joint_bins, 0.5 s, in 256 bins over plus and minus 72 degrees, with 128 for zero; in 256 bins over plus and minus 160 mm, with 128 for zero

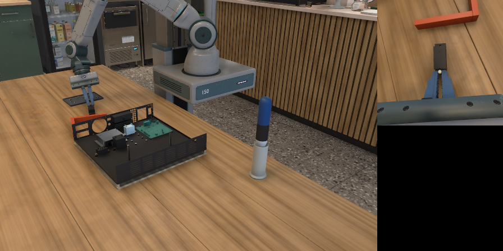R joints 124 49 -2 103 35 50 -137, -132 -423 782, 48 -4 -88, -27 -96 -10, 6. Torso joints 501. Base. Camera 1146 -868 1304, -72 54 -43, 59 80 0

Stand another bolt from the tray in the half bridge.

128 128 128 128 128 129 128 0 128 128 128 128
